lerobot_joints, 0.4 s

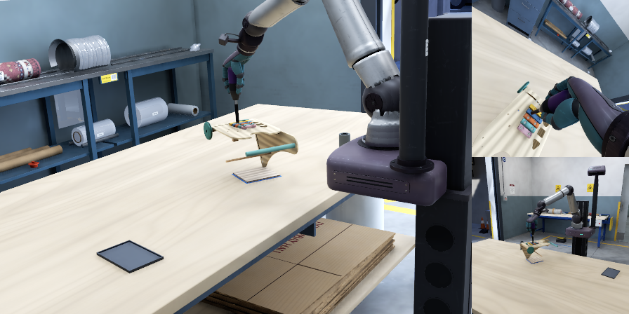R joints 12 32 -9 80 10 32 -8, 655 -177 288, -1 1 -100, 95 -30 -1, 26, tips 16 25 124, 21 66 126, 5 66 126, -13 59 122, -28 61 109. Torso joints 675. Base. Camera -508 1315 622, 59 -75 -28, -80 -60 -6
{"j1.pos": 11.8, "j2.pos": 31.9, "j3.pos": -9.5, "j4.pos": 80.4, "j5.pos": 10.4, "j6.pos": 31.6, "j7.pos": -7.7, "grip.pos": 27, "thumb_x.pos": 15.6, "thumb_y.pos": 25.3, "thumb_z.pos": 124.5, "index_x.pos": 21.2, "index_y.pos": 66.1, "index_z.pos": 125.6, "middle_x.pos": 4.8, "middle_y.pos": 66.0, "middle_z.pos": 125.5, "ring_x.pos": -12.7, "ring_y.pos": 58.9, "ring_z.pos": 122.0, "little_x.pos": -27.8, "little_y.pos": 61.1, "little_z.pos": 109.3, "t1.pos": 675.4, "forward.pos": 0.0, "left.pos": 0.0, "turn_left.pos": 0.0}

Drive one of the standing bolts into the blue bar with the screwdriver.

{"j1.pos": 12.0, "j2.pos": 31.9, "j3.pos": -9.3, "j4.pos": 80.9, "j5.pos": 10.5, "j6.pos": 31.0, "j7.pos": -8.0, "grip.pos": 12, "thumb_x.pos": 18.1, "thumb_y.pos": 60.4, "thumb_z.pos": 110.5, "index_x.pos": 19.3, "index_y.pos": 43.4, "index_z.pos": 116.7, "middle_x.pos": 4.8, "middle_y.pos": 53.3, "middle_z.pos": 120.6, "ring_x.pos": -12.7, "ring_y.pos": 58.9, "ring_z.pos": 122.0, "little_x.pos": -27.8, "little_y.pos": 61.1, "little_z.pos": 109.3, "t1.pos": 675.2, "forward.pos": 0.0, "left.pos": -0.2, "turn_left.pos": 0.0}
